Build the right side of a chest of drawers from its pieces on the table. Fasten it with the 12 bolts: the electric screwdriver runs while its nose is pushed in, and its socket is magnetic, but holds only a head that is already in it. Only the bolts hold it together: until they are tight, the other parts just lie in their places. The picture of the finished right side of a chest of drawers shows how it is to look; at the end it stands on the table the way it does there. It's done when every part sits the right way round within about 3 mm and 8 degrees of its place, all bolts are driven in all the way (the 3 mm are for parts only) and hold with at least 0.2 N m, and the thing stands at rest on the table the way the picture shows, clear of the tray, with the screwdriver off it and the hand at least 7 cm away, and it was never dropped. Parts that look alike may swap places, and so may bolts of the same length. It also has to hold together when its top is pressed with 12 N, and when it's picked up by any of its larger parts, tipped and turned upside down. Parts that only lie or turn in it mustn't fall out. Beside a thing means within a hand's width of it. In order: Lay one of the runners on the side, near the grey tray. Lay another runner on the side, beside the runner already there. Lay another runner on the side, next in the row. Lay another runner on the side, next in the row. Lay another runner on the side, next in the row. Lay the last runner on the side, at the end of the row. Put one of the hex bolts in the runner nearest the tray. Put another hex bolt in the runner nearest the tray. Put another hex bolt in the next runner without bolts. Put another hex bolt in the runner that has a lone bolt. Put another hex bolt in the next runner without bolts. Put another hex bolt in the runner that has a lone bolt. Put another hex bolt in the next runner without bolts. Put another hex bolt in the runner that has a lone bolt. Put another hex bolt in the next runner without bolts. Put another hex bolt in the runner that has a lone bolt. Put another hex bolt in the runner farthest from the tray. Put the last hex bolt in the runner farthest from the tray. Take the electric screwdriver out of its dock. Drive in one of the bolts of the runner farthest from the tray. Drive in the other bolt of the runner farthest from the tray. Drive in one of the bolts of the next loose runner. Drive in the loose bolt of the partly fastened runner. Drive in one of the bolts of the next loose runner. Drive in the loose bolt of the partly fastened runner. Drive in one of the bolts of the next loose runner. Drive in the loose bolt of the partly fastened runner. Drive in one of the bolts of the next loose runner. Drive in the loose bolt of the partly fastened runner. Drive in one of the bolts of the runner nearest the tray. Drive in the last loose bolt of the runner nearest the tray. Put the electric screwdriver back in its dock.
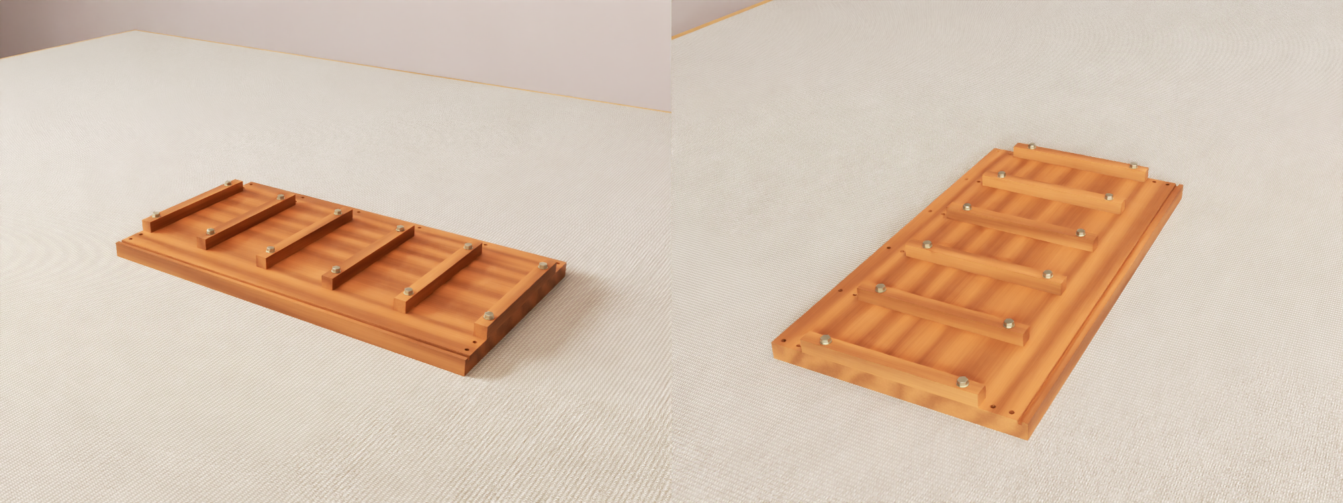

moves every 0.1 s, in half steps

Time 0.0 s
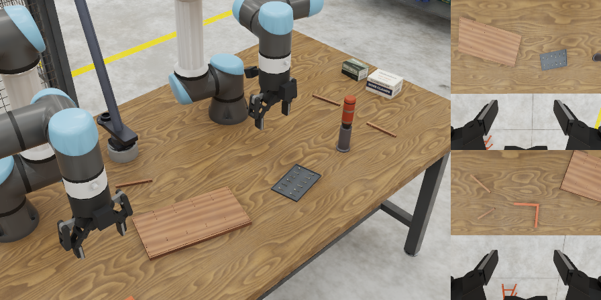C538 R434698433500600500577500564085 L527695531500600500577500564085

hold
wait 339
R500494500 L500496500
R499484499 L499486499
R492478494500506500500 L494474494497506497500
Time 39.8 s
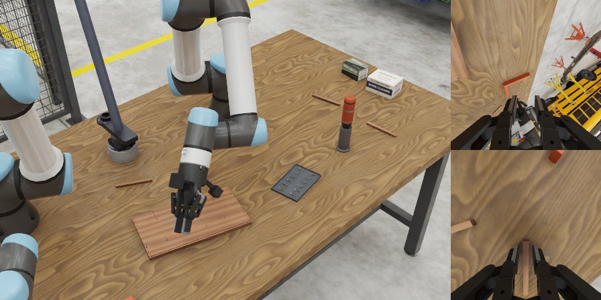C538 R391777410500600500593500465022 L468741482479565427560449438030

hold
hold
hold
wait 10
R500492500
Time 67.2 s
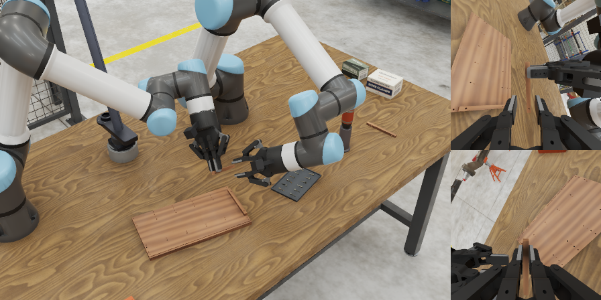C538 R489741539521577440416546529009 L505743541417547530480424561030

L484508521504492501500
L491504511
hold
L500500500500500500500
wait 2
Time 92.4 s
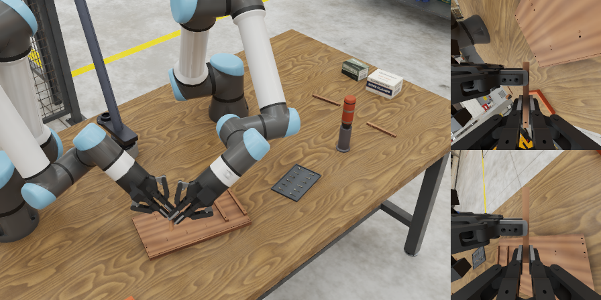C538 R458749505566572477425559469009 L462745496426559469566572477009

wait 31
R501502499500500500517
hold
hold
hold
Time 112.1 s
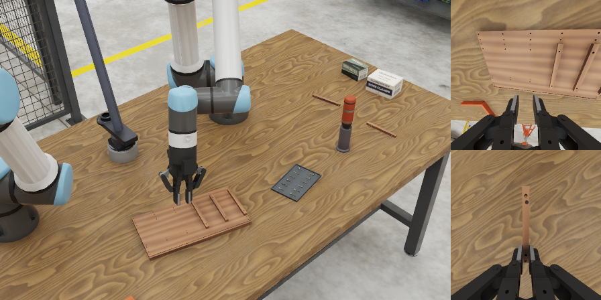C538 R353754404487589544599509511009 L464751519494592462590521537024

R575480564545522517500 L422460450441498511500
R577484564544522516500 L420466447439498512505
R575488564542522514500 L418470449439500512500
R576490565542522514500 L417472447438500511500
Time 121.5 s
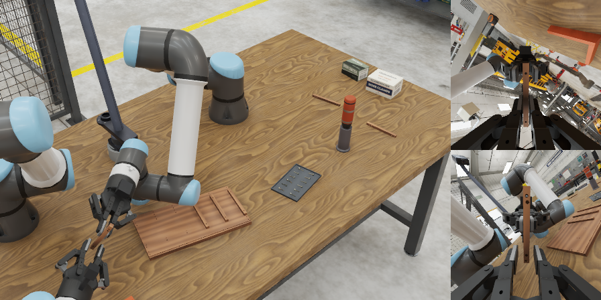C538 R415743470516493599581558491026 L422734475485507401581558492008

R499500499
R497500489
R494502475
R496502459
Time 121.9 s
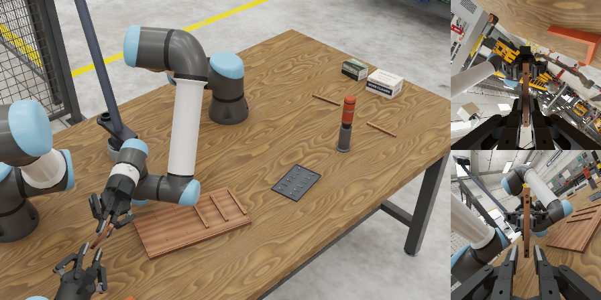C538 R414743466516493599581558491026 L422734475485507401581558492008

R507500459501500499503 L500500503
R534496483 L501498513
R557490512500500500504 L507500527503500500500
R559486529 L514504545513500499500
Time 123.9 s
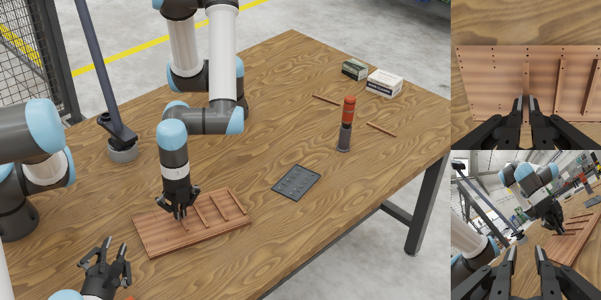C538 R429740469515493599581558491030 L463769520500600499591500540008

L503528503504500499500
hold
L500504500
hold
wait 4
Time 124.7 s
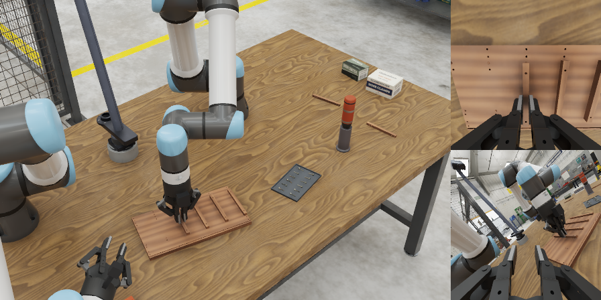C538 R429740469516493599581558491030 L463771521500600500591500541008

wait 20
L499502501
L499504504
L499506504
L500506503
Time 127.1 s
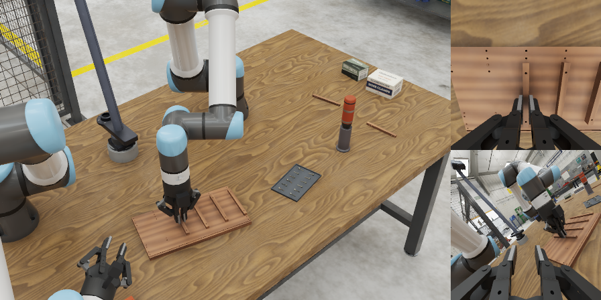C538 R429740469516493599581558491030 L463772521500600500591500541008

L501506501
L500506500
hold
hold
hold
L500504500
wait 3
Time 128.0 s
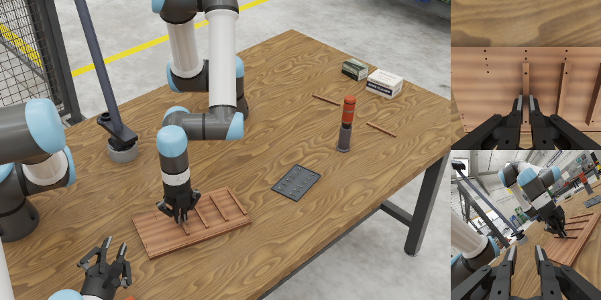C538 R429740469516493599581558491030 L463773521501600500591500541008

hold
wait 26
R501494501 L500504500500500500515
R503484503 L500504500500500500512
R508470509494500500500 L500498500
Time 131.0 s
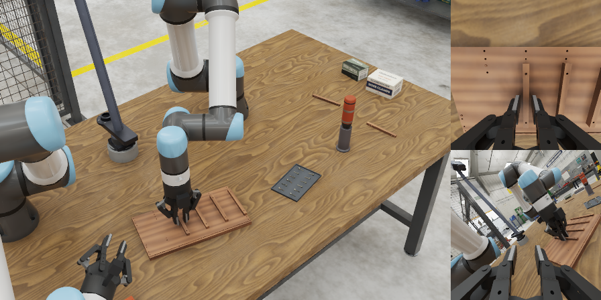C538 R429738469516493599581558491030 L463773521501600500591499541020

R518456518484500499500 L497484500
R534452537475500497500 L501466499
R551456560463502497500 L514448497
R559464574456502496500 L535434499500498500500
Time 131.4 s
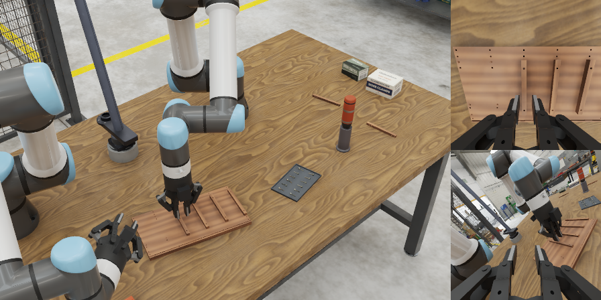C538 R438728479516515598582553479030 L465765521501600499591500541020

R563472578455502494500 L557428503500496500500
R563482575458502497500 L575434507500494500500
R565488577458502497500 L583438513
R562492577459504496500 L588446520501496501500
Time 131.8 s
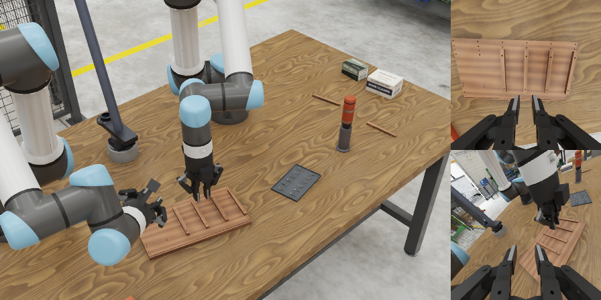C538 R452725496517544588584541464030 L482750523500600499590500544020

R563494578460504494500 L593450523503494500500
R563496578462504496500 L596458526501494499500
R563500578460504497500 L596462523501494499500
R565500574462504496500 L593468526501496499505
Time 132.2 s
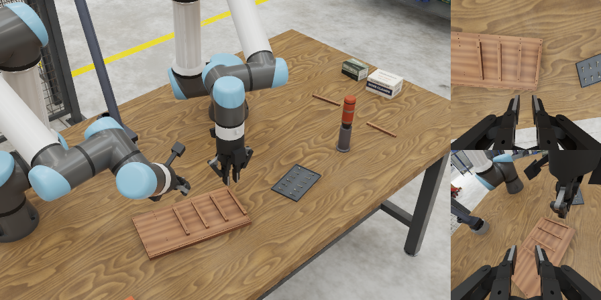C538 R466724513519566572584527453030 L502741529500600499588500548020

R568500574460504494500 L592472530501496499500
R569502575460504494500 L590476537501494499500
R569504578460504494500 L587478540
R567506580460504494500 L589482541501496499500
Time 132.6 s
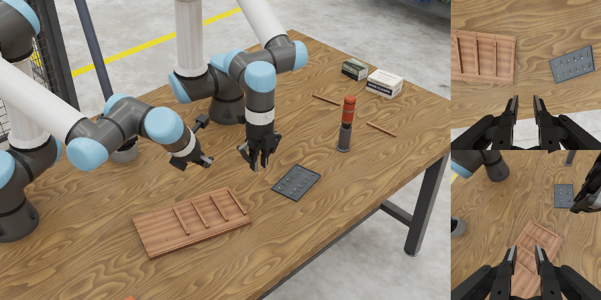C538 R481725530521584550584510447030 L522736537500600500586500550025

R567508580460502494500 L590488543501494499500
R569510575460502494500 L590490543
R572512575458504494500 L595488544501496499500
R572518572458504494500 L595488544501494499500
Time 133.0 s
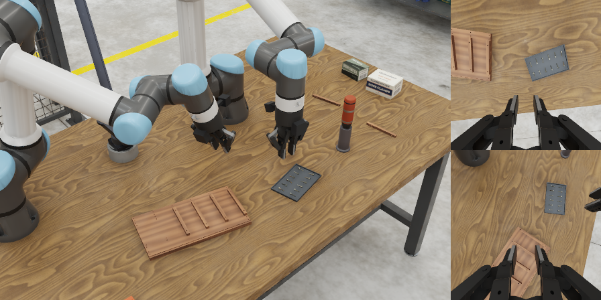C538 R495726546524594523584492446030 L542733547500600500584500554025

R572524570456502493500 L595492541
R566534558459502493500 L595496541501496499504
R555546544467502496500 L593496549501494499500
R537548526479502496500 L587500551
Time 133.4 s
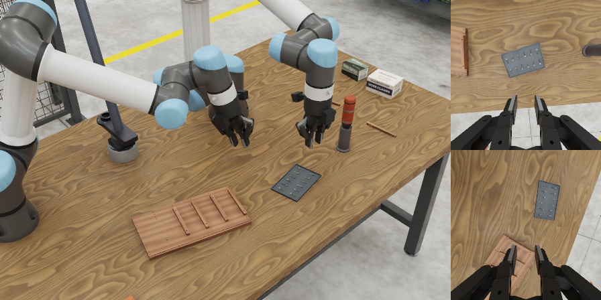C538 R508734558527596498583476450030 L563732557500600500582500557030

R523540511 L589504553500496500500
R511524500496500499500 L587506551500494500500
L586506553
R501504499 L587508557501496499500
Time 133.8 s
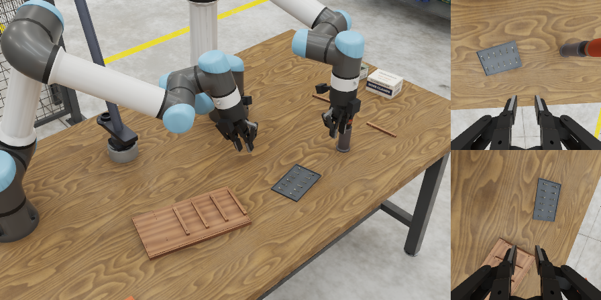C538 R510738558528596495583473451030 L582733569499600500581501559029

L586512558501494499500
L585514557
L583514556501496499500
L579514557501494499500
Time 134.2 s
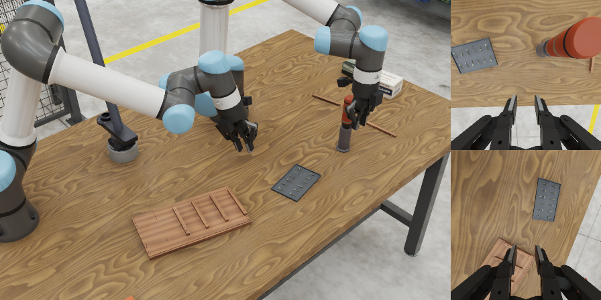C538 R510738558528596495583473451030 L600736581499600500578500562029

L577522564501494499500
L577528570500496497500
L573530568500496497500
L573532565501496499500
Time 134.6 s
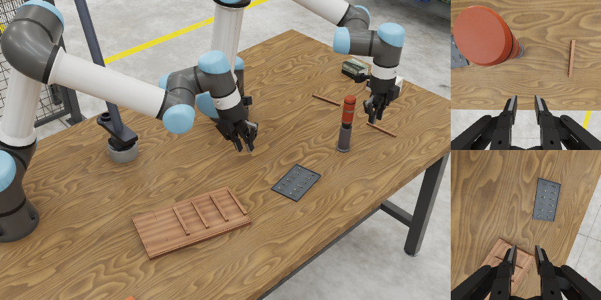C538 R510738558528596495583473451030 L617742596500600500576500565029

L572534561501496499500
L569540561501494499500
L563546564501494499500
L556552565501494499500
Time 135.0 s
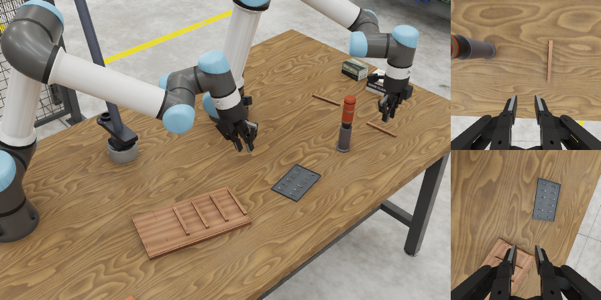C538 R510738558528596495583473451030 L632751610500600501573500568029

L549558561
L541558553500496497500
L531558543
L518548527501498499500
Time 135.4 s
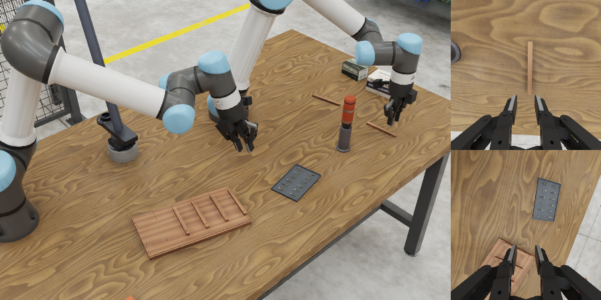C538 R510738558528596495583473451030 L640764621500600500572500570029

L508536514
L504520504
hold
L500500500
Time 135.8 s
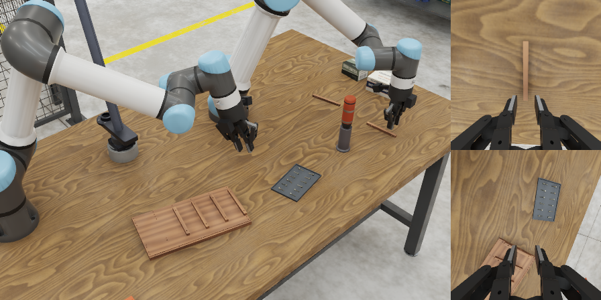C538 R511738558528596495583473451030 L641768623500600501571499570029

hold
hold
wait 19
L500506500500500500497
L500514500
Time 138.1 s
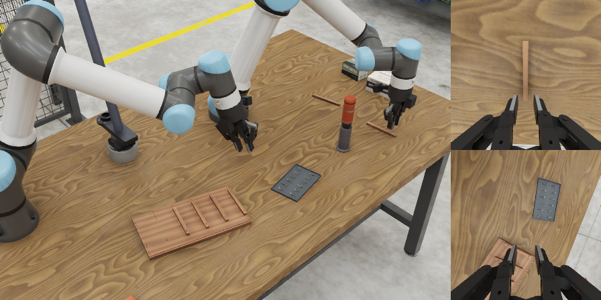C538 R510738558528596495583473451030 L641768623500600501571499570026

L499524501499500501496
L499530501
L500532500501500501500
L500526500
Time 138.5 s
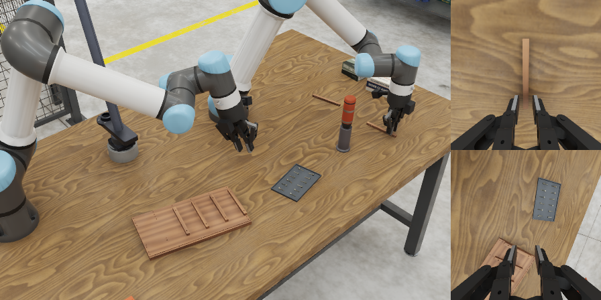C538 R510738558528596495583473451030 L641775623499600501571500570022

L499518499
hold
L500502500
L501500501500500500478
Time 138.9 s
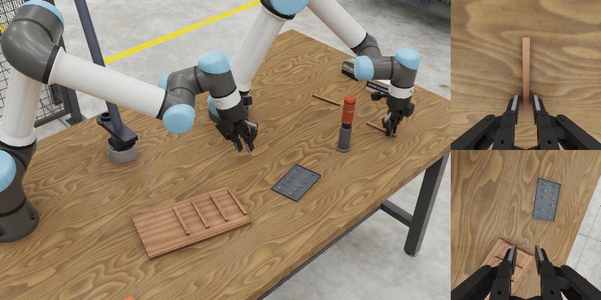C538 R511738558528596495583473451030 L640776623499600501571500570022

L500500500
hold
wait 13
L500498500
L501488499
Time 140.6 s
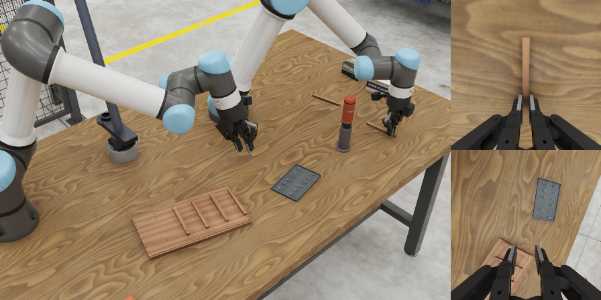C538 R510738558528596495583473451030 L640776623499600501571500570009

L503476497
L506456486503498500500
L507444473507492501500
L512436452517482500500
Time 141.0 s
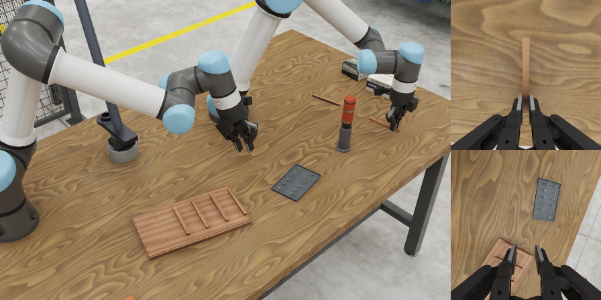C538 R510738558528596495583473451030 L642767619500600504569498572009

L509442432525474503500
L502448417531468503500
L489456409533464502500
L476464405535464502500
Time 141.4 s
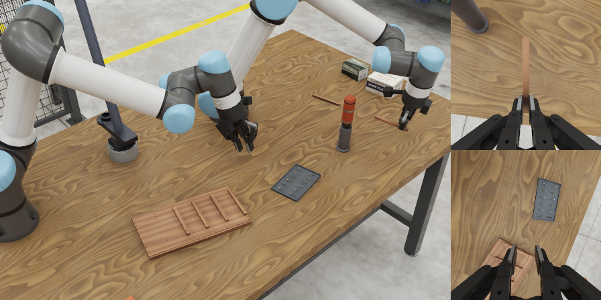C538 R511738558528596495583473451030 L642756602495597524551482584009

R500500500 L467472404537462503500
L454478408535462504500
L442484413535462504500
L431490419535462504500
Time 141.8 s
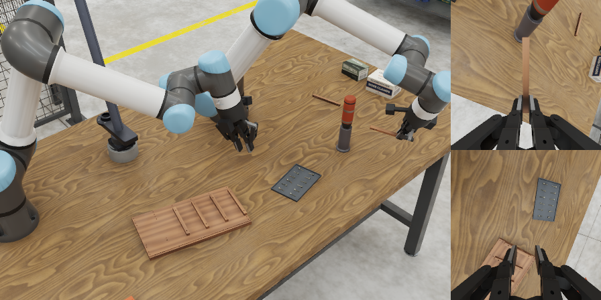C538 R510738558528596495583473451030 L632750582484587546527459587009

L425496428535462504500
L420498436534462503500
L411500442533462504500
L407502451533464504500
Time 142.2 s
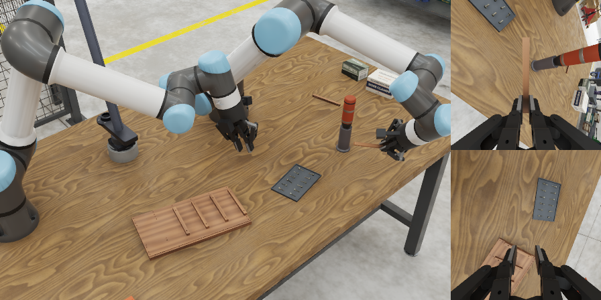C538 R511738558528596495583473451030 L617749569471575559506440580009

L400504456531464506500
L396504463530466504500
L393504471530466504500
L390504480527466504500
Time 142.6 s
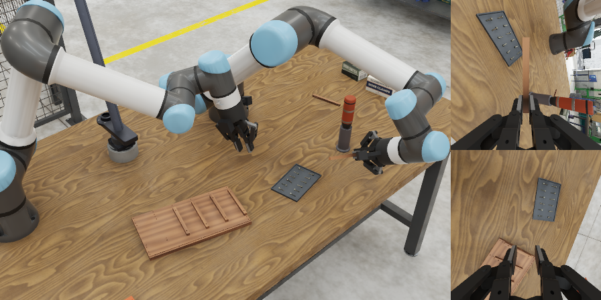C538 R511738558528596495583473451030 L592749559452559566487422561009

L393506488527468504500
L393502491525470503500
L388500492524470504500
L390498497523472503500
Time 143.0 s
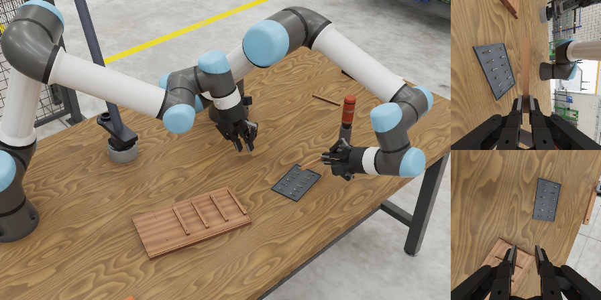C538 R511738558528596495583473451030 L568750557437544564477411540009

L394500504521472502500
L395500511520472503500
L397498515520474503500
L394494521518476502500
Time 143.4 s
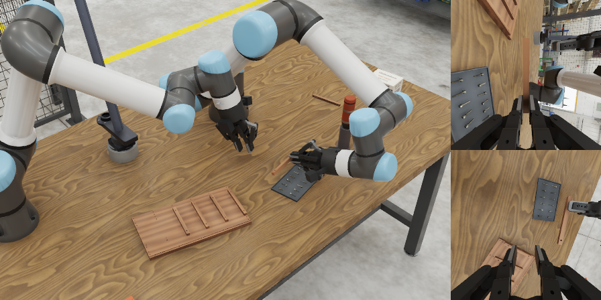C538 R511738558528596495583473451030 L545749559425533558473406519009

L395492525517476500500
L409490525514480500500
L428488524508488500500
L449486520503492500500
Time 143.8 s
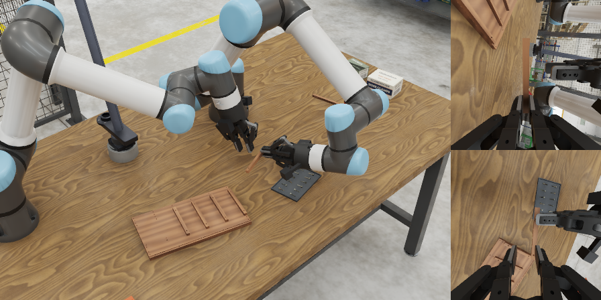C538 R511738558528596495583473451030 L525747564419527551471404505009

L467488513
L486494506499498501500
hold
L500502500
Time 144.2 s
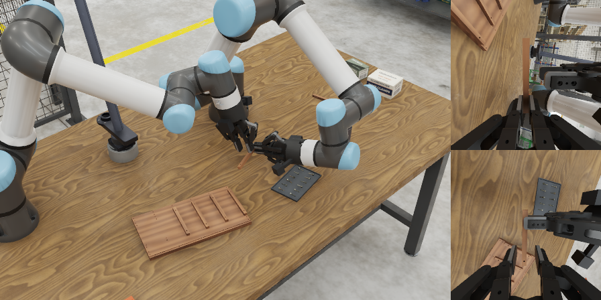C538 R510738558528596495583473451030 L520745566418527550472404504009

hold
hold
L500500500
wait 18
R500500500500500500495
R501506501500502500500
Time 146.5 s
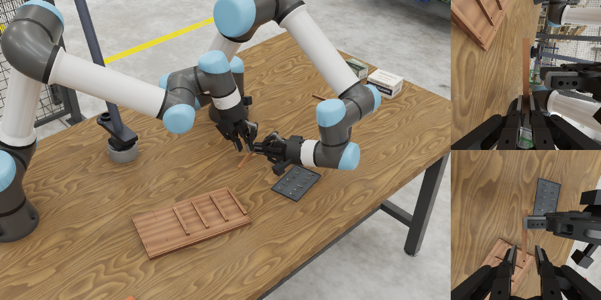C538 R511738558528596495583473451029 L520745566417527550472404505009

R504516501500504500493
R504522501
R504522499501502501500
R504518499
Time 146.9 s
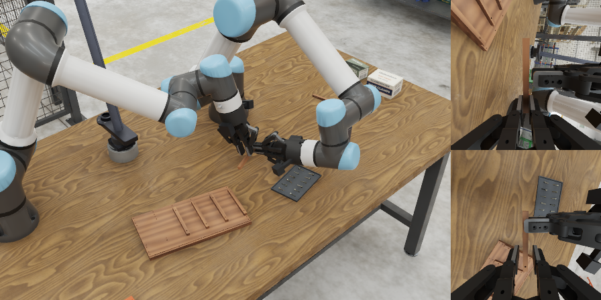C538 R511742558527596495582474449022 L520745566417527550472404505009

R503514500
R501508501
R501504501
hold
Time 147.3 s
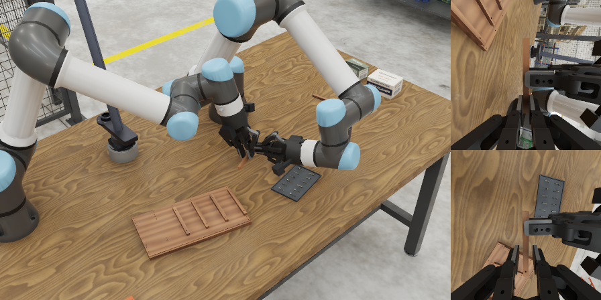C538 R512744559527596495582474448022 L520745566417527550472404505009

R500500500500500500478
hold
hold
hold
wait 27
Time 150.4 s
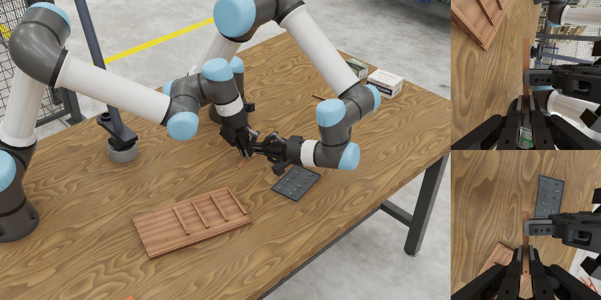C538 R512744559527596495582474448008 L520745566417527550472404504009

L500500500500500500517
hold
hold
hold
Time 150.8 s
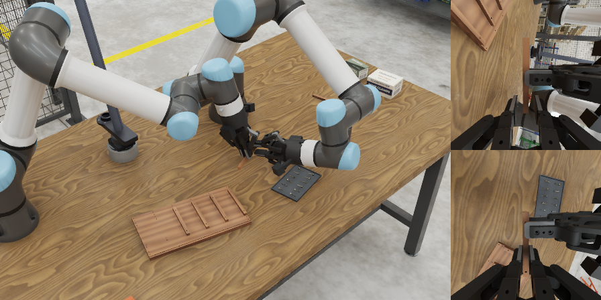C538 R512745559527596495582474448008 L520745566417527550472404504026

hold
L506498497
L514494492
L531488486
L548480483499502499500
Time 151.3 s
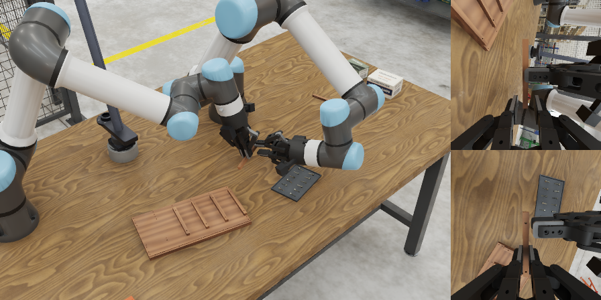C538 R512744559527596495582474448008 L524744564417527550472404505026

R497492500 L565468495490510499500
R494482500 L575456516479522498500
R480470494499494501500 L572454539473530498500
R460462483499484504500 L563456558470534496500
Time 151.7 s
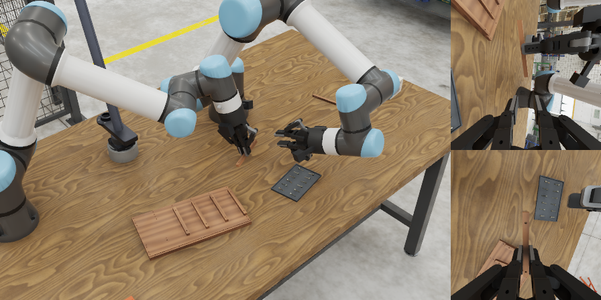C538 R510741558527596495583474450008 L539736567425536556472407522026

R441472466499474507500 L556462571470534496500
R424492449497466511500 L555464578470534496504
R417510439496462513500 L555470581470534496500
R417518442497464514500 L555476584470534496497
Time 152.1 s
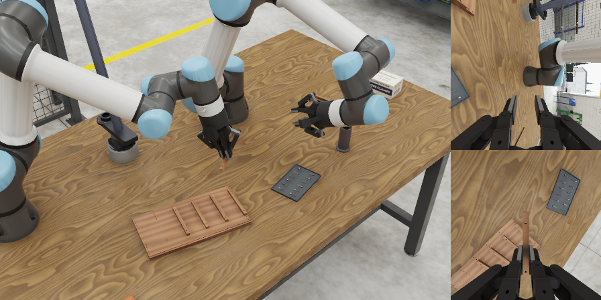C538 R497738550523597498592478468008 L550729581439549562477414546030

R417528442497466514500 L555482589472532494500
R418534440496466513500 L553484591472532494500
R420538439497466511500 L550490588472532494500
R420538439497468511500 L549496587472532494500
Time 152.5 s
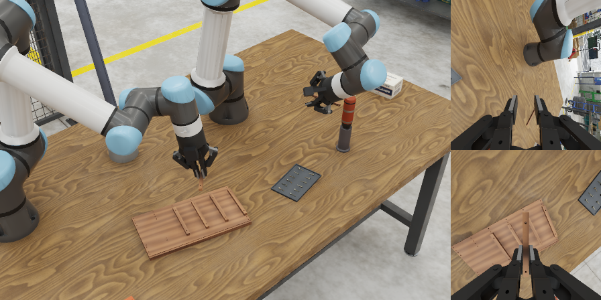C538 R477745535514599502599486498008 L564725603456566561489429570028

R420540439494468511500 L546502589472532494500
R423542439494466511500 L543508592472532494504
R428550442496466513500 L542512591472532494500
R431560445496466513500 L542514588473532493500
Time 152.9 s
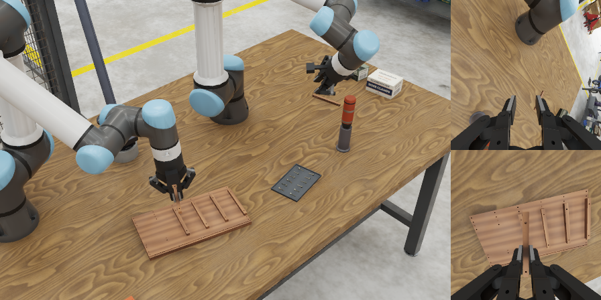C538 R460754522506600502597494523008 L574726622471580553505446584032

R444566454496470510500 L543518586473532493500
R459568467497476508500 L542524588472532494500
R475560480497486506500 L541532589472530494500
R489542491497494503500 L541538584473530493500
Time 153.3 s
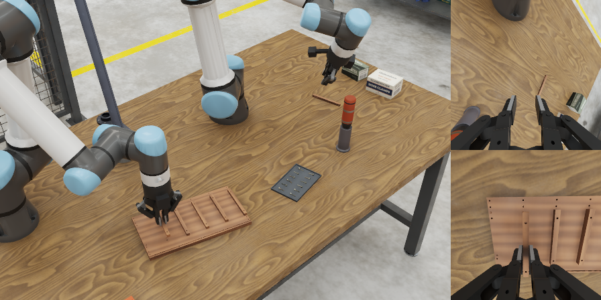C538 R450768515500600501592500540008 L583731641484590539523465591032

R494524497 L541542581473532493503
R499510499 L541544578473530493500
R500502500 L539552574473530493495
L538562569475530494500
